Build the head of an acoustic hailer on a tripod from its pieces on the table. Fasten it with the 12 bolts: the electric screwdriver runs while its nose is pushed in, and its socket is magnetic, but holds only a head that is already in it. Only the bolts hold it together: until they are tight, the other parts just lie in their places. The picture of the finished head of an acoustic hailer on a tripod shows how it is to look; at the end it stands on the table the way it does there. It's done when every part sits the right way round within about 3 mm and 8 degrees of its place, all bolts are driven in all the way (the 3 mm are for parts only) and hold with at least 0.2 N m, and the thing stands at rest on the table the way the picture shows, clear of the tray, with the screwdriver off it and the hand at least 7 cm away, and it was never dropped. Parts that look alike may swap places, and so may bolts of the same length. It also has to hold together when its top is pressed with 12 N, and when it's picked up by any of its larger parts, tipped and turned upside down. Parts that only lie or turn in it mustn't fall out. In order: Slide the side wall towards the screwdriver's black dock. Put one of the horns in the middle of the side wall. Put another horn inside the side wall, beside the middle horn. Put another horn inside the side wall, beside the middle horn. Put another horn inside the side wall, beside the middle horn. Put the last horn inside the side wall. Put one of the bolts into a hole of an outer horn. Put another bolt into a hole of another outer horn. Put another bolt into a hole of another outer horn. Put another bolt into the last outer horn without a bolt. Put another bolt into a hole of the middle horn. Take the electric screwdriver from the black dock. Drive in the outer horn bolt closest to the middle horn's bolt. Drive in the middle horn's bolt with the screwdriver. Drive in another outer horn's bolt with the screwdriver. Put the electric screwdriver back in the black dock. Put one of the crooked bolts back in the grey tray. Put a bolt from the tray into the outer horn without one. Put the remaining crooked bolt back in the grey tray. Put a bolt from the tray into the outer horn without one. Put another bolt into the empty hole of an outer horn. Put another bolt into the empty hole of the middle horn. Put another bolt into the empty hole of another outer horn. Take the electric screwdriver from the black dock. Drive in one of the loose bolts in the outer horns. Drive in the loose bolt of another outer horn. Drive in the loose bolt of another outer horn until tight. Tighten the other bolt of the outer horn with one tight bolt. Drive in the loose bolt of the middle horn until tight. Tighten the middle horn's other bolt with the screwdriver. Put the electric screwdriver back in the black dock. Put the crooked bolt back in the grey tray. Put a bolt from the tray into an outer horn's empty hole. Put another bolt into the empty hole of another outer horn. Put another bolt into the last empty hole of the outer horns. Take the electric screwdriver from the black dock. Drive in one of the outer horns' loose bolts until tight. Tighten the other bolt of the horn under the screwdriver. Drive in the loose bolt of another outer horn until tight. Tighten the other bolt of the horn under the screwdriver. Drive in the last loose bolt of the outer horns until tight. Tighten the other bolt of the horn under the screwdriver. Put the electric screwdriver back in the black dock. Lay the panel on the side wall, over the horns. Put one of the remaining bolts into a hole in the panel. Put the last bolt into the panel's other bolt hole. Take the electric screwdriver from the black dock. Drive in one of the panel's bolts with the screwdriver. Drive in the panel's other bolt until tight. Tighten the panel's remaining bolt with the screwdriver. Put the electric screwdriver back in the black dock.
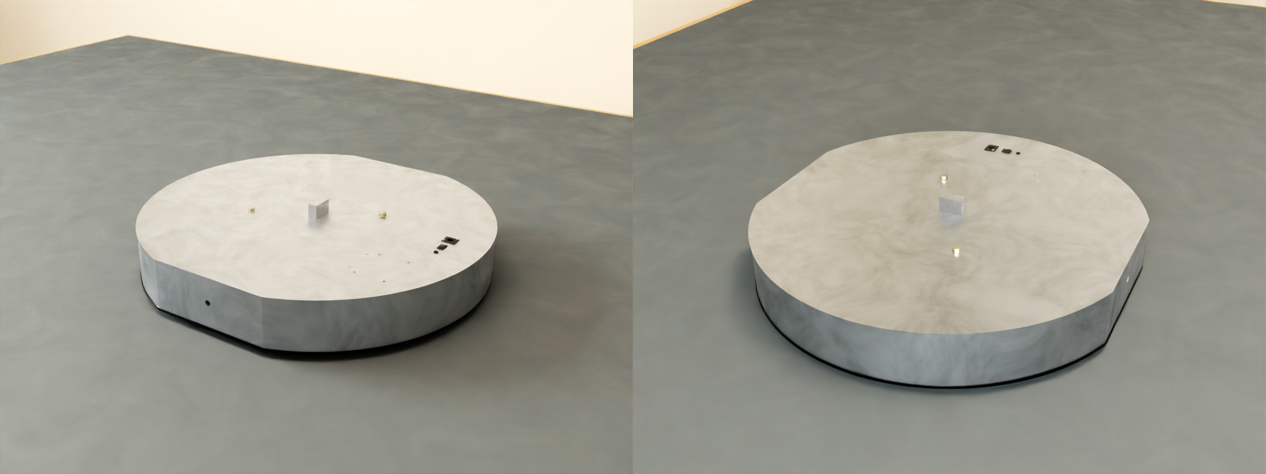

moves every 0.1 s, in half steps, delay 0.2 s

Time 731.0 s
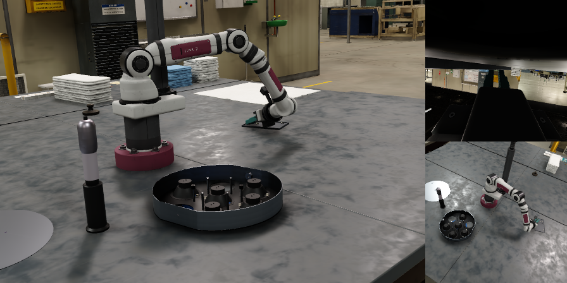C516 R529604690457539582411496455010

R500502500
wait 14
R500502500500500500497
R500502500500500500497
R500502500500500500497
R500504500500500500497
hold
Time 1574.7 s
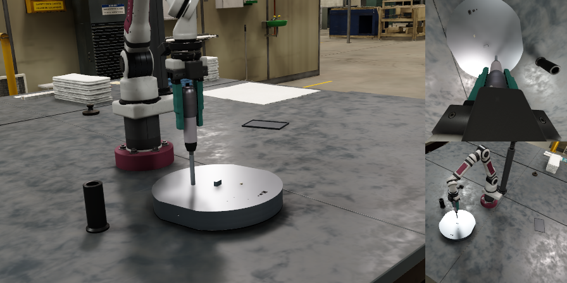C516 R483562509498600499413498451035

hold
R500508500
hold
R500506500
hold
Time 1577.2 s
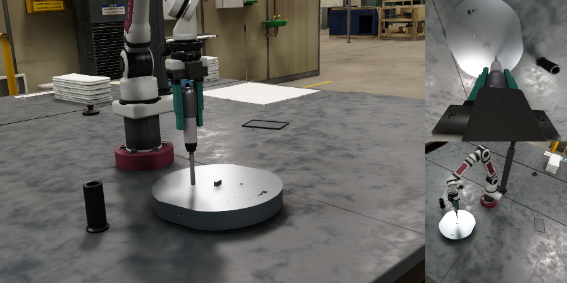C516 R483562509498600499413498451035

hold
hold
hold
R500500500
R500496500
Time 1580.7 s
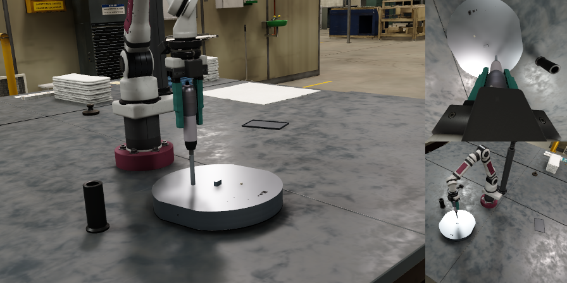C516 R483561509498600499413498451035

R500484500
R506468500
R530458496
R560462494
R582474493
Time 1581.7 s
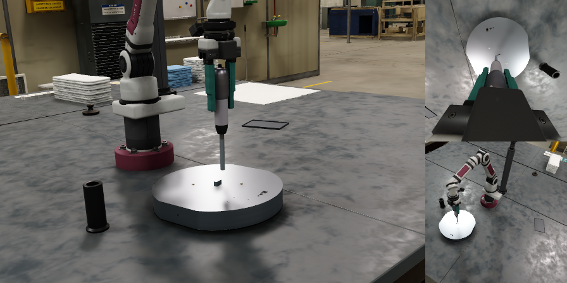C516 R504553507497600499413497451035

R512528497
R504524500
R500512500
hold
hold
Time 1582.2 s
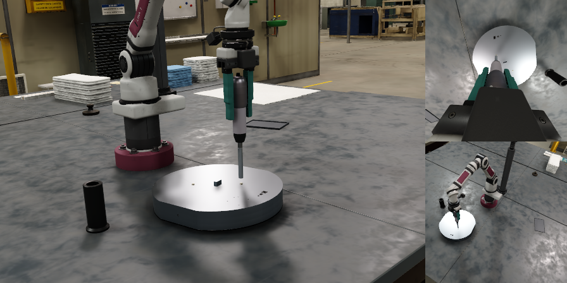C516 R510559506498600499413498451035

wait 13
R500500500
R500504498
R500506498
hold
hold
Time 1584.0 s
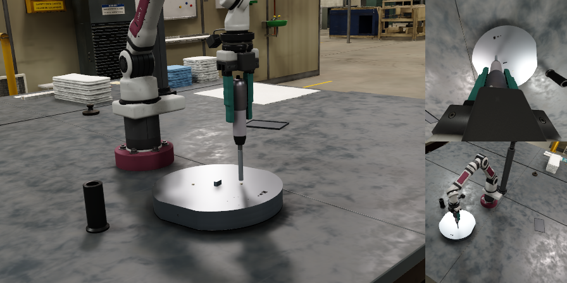C516 R510559506498600499413498451035

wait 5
R500502500
R500504500
R500506500
R500506500
R500508500
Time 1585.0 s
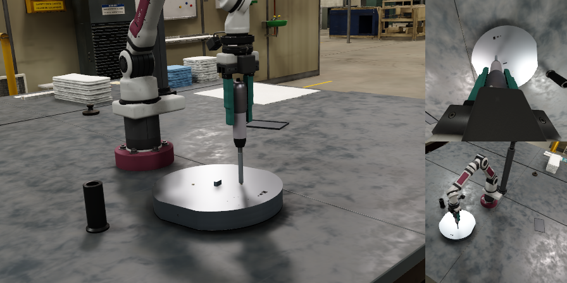C516 R510561506498600499413498451035

hold
hold
hold
R500504500
R500506500
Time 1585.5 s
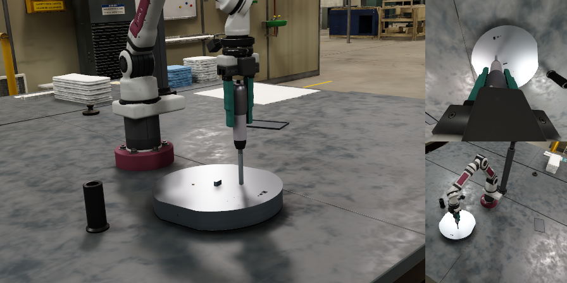C516 R510561506498600499413498451035

hold
hold
R500506500
hold
hold
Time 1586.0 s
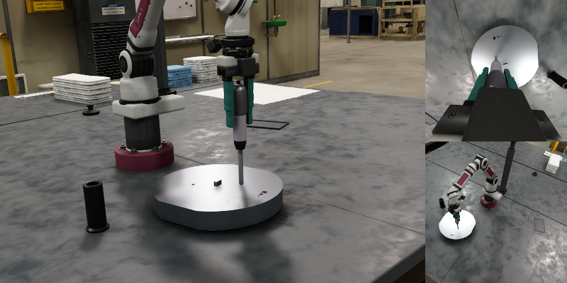C516 R510562506498600499413498451035

hold
R500506500
hold
R500506500
R500506500
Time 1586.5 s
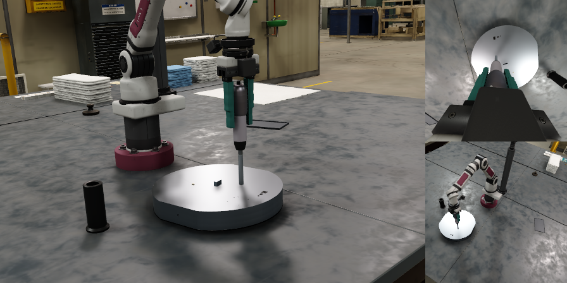C516 R510562506498600499413498451035

R500508500
R500506500
hold
R500506500
R500508500
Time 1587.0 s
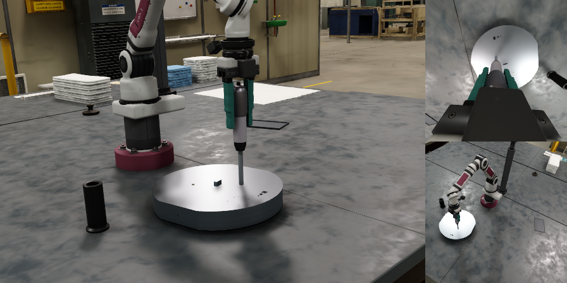C516 R510562506498600499413498451035

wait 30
R500506500
R500500500
R500494500
R500494500
hold
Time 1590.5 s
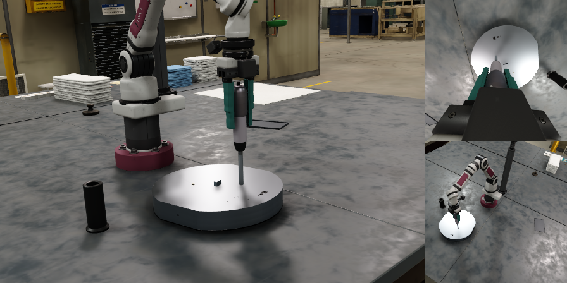C516 R510562506498600499413498451035

hold
hold
hold
hold
hold
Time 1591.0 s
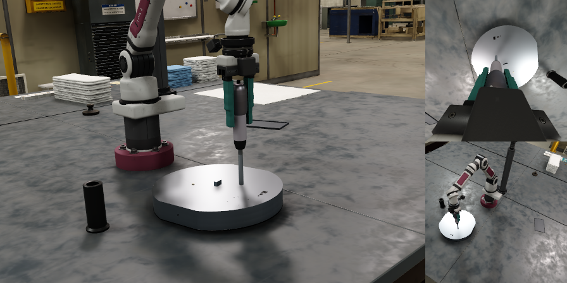C516 R510561506498600499413498451035

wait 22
R500496500
R496476498500502500500
R486456495500504500500
R455450487500510500500
R424454476500518500500
R402462472500522500500
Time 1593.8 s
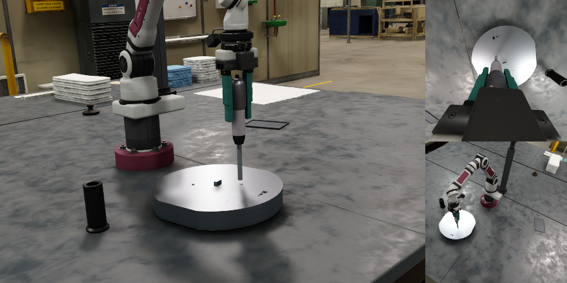C516 R508556505498600499412498453035

R392470468500524502500
R390478468500526502500
R392482470500528502500
R392482470500528502500
R392482468500528504500
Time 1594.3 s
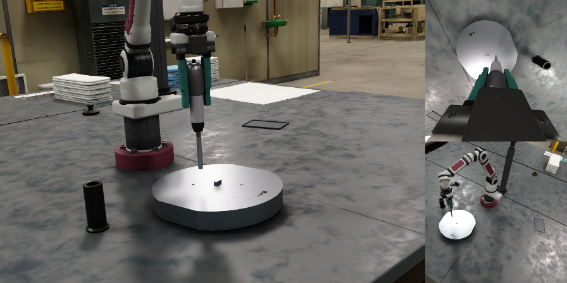C516 R483548498499600500404499472035

R392482468500528504500
R388484469498528502500
R388484467498528502500
R390490464500526502500
R396506468500524502500
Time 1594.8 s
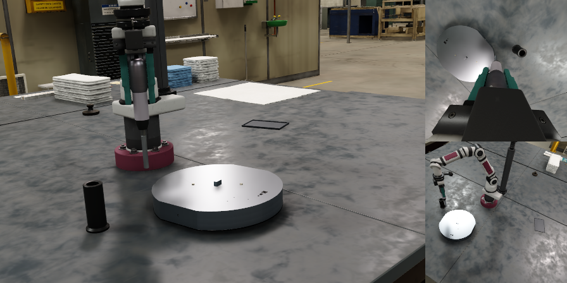C516 R455544490499600500400499496035

R410530473498520502500
R447566483498512502500
R480592493
R496592502
R500578504
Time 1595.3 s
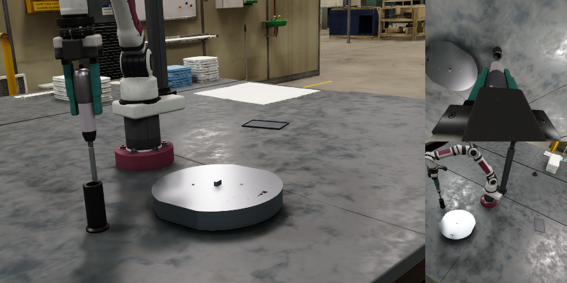C516 R435552483498600500401498513035

R502560504
R502544502
R500530500
R500520500
R500510500
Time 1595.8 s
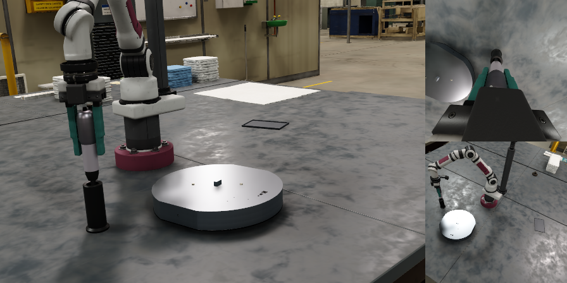C516 R435570484498600500401498512035

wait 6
R500500502
R500502502
hold
hold
hold
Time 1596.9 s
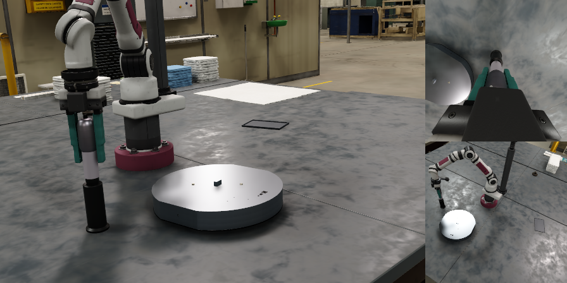C516 R435572484498600499401498512035

hold
hold
R502502502
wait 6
R500502502502500500525
hold
hold
hold
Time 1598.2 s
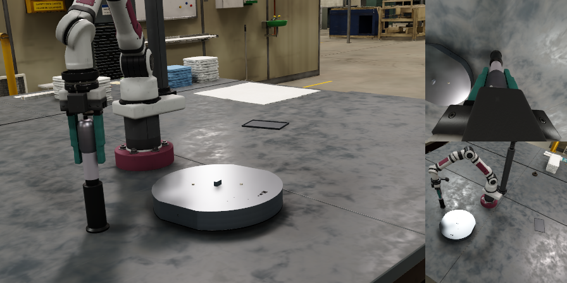C516 R435572484497600500401497512039

hold
hold
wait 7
R503500514
R504500534
R505500552
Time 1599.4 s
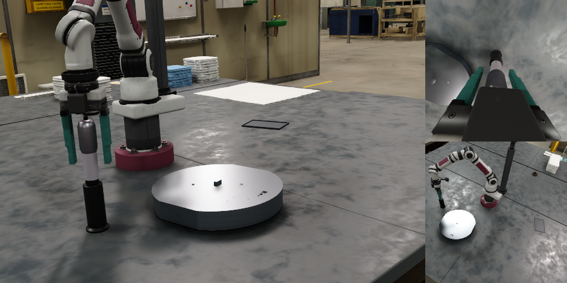C516 R435572485497600500401497512060

R506498564
R505486556
R502470534
R501462512
R500466498
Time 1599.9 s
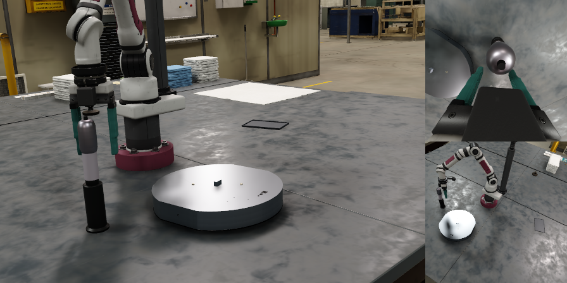C516 R436569497497600499401498512060

R502478496
hold
hold
hold
hold
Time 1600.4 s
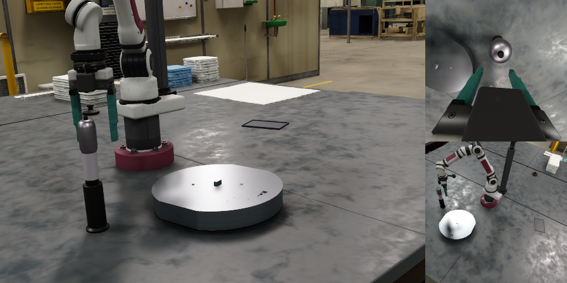C516 R437564497497600500401497512060

hold
hold
hold
hold
hold
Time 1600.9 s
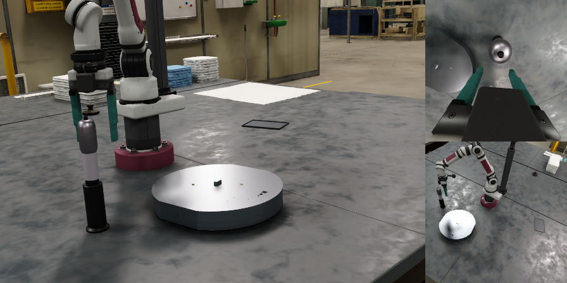C516 R437564497498600500401497512060

hold
hold
hold
hold
hold
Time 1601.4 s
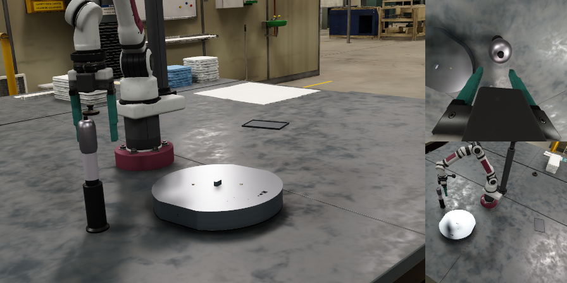C516 R437564497498600500401497512060

done
